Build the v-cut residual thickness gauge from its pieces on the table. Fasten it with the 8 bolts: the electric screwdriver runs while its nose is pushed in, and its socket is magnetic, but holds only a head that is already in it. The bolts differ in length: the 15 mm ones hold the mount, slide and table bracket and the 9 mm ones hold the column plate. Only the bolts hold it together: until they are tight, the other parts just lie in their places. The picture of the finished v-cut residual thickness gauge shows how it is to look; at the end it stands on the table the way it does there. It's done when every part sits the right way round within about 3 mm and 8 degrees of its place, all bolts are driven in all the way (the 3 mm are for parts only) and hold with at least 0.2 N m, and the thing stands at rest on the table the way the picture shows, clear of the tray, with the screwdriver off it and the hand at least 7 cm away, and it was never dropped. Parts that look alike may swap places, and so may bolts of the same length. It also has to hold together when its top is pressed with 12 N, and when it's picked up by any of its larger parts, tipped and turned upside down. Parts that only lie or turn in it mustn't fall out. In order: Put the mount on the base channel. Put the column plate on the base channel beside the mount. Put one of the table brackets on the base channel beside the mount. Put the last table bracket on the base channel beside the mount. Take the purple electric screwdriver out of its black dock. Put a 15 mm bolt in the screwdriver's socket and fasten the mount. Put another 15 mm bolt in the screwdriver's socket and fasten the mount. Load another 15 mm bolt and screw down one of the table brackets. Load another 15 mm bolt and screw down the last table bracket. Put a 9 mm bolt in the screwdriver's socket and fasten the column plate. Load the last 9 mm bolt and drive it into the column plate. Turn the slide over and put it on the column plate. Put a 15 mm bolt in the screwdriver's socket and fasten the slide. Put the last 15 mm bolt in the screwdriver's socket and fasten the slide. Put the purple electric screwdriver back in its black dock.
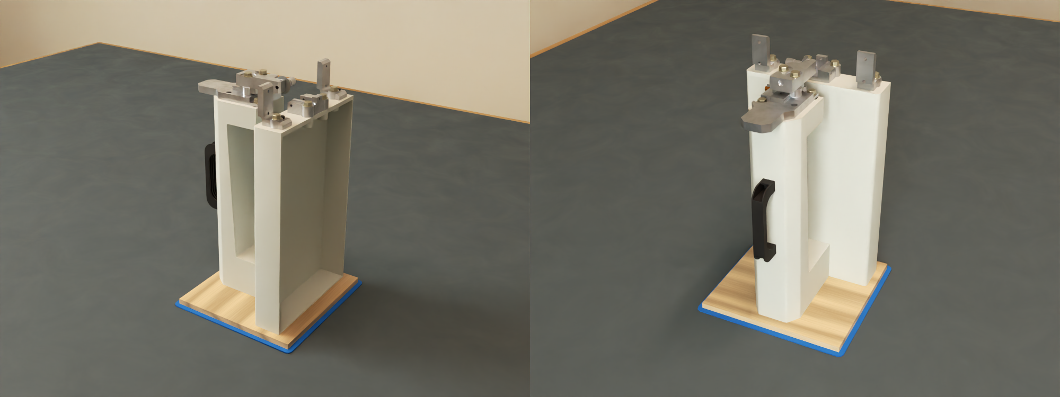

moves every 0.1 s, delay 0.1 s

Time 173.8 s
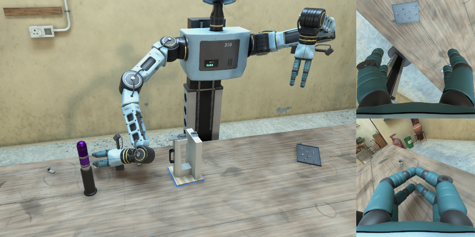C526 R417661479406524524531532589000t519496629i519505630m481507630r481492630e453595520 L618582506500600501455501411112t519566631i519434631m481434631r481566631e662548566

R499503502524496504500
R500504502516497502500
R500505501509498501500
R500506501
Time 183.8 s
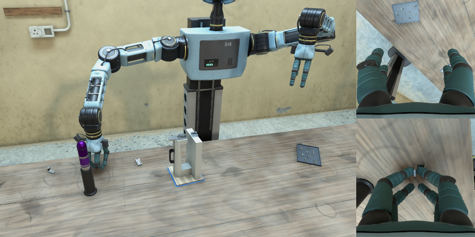C526 R420667478500600499524501597002t519491631i519510631m481511631r481491631e427576547 L618583506500600501455501411112t519566631i519434631m481434631r481566631e662548566

Ri500500499m500496500
Rt500499499m500496500r500503500
Rt500506498i500492497m500495498r500506497
Rt500514493i500479490m500483490r500519489
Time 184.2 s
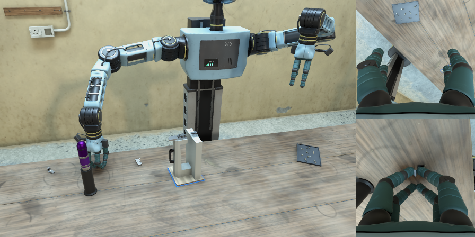C526 R420667478500600499524501597003t519491631i519510631m481508631r481494632e427576547 L618583506500600501455501411112t519566631i519434631m481434631r481566631e662548566

Rt500521489i500469481m500472481r500529480
Rt500522487i500466478m500470479r500531477
Ri500467478
hold
Rr500530478
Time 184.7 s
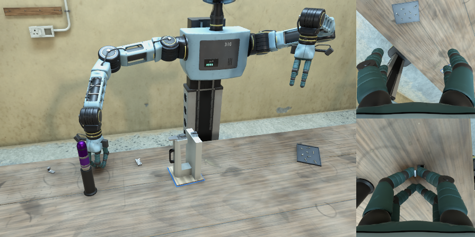C526 R420667478500600499524501597000t519493630i519508631m481506630r481496630e427576547 L618583506500600501455501411112t519566631i519434631m481434631r481566631e662548566

R500498501
R500497501
R500495502
R501494502
R501493502
R501492501
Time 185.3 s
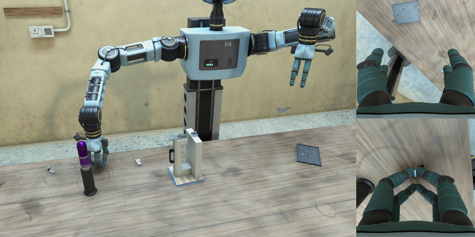C526 R420666479500600499524501597000t519493630i519508631m481506630r481496630e426575548 L618583506500600501455501411112t519566631i519434631m481434631r481566631e662548566

R501493501
hold
hold
hold
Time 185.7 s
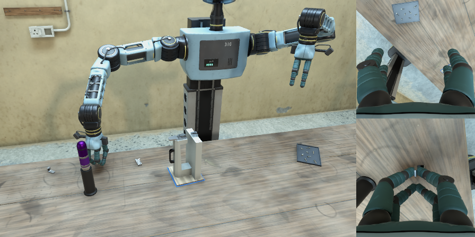C526 R420664479500600499524501597000t519493630i519508631m481506630r481496630e426575548 L618583506500600501455501411112t519566631i519434631m481434631r481566631e662548566

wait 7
R501498501
R501495501
R502490501500501500500
R504479501500504500500
R508468501500507499500
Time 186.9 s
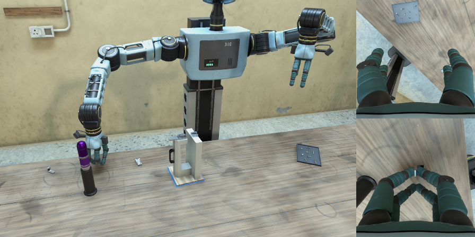C526 R421663479500600499524501597000t519493630i519508631m481506630r481496630e426574549 L618583506500600501455501411112t519566631i519434631m481434631r481566631e662548566

R512457500500509499500
R517450498500511499500
R523447496501513500500
R529448494501514500500
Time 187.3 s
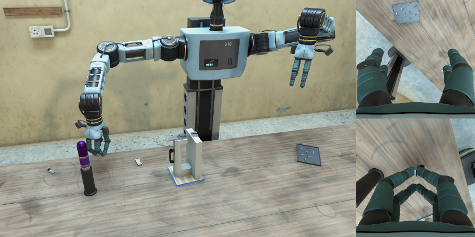C526 R425648478500600498535502594000t519493630i519508631m481506630r481496630e424570553 L618583506500600501455501411112t519566631i519434631m481434631r481566631e662548566

R536453492501514500500
R542457492501514499500
R547462491501514499500
R551465491501514499500
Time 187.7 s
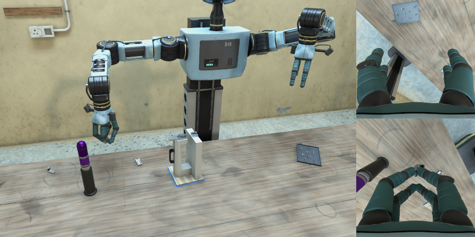C526 R437632475500600499550501587000t519493630i519508631m481506630r481496630e425570551 L618583506500600501455501411112t519566631i519434631m481434631r481566631e662548566

R553469490500514499500
R555472490500514499500
R557477489500514499500e514500470
R558481489501514499500 Le499502499
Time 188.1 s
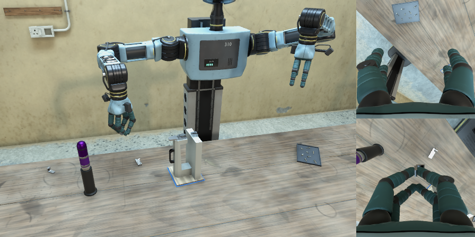C526 R452623472501600499562500578000t519493630i519508631m481506630r481496630e427571546 L618583506500600501455501411112t519566631i519434631m481434631r481566631e662548566

R559484489500514500500e519498465
R559487489500514500500i500467477 Le499504499
R559487489500514499500t500521488e524493466
R560491490500514499500 Le499504499
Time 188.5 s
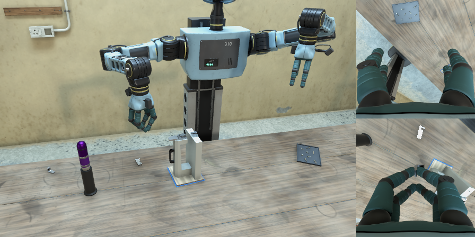C526 R472617468500600499575500567000t519493630i519508631m481506630r481496630e433571534 L618582506500600501455501411112t519566631i519434631m481434631r481566631e662548566

R561492490500514499500e530495466
R561496491500513499500 Le498505499
R560497490500513499500e535494469
R558501491500514499500 Le499504499
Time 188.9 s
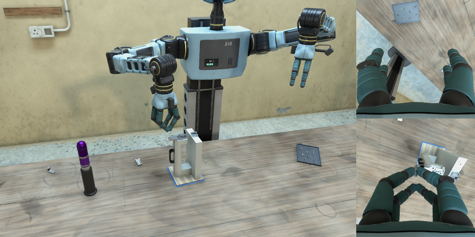C526 R496614464501600500586499552000t519493630i519508631m481506630r481496630e446571520 L618583506500600501455501411112t519566631i519434631m481434631r481566631e662548566

R553502491499513499500e535496475
R547508492499512499500
R536510494499509499500
R525513496499507499500
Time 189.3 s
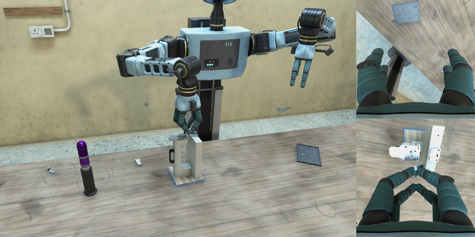C526 R514616460501600500593499538000t519493630i519508631m481506630r481496630e458571512 L619583506500600501455501411112t519566631i519434631m481434631r481566631e662548566

R514513498
R507511499
R502507500
R500504500
